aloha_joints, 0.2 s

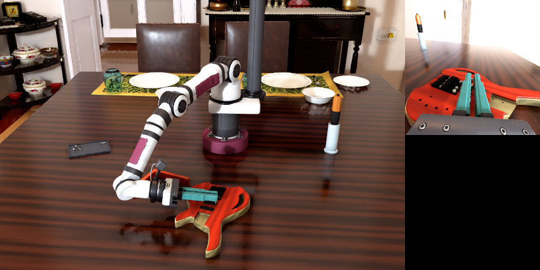R joints 31 91 44 7 139 -14, 432 -30 812, -5 99 -12, 100 5 0, 6. Camera 1430 4 1467, -90 -6 -42, -6 100 -1
[0.547, 1.583, 0.764, 0.117, 2.419, -0.252, 0.08]

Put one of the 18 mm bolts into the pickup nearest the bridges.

[0.547, 1.591, 0.755, 0.116, 2.421, -0.252, 0.05]
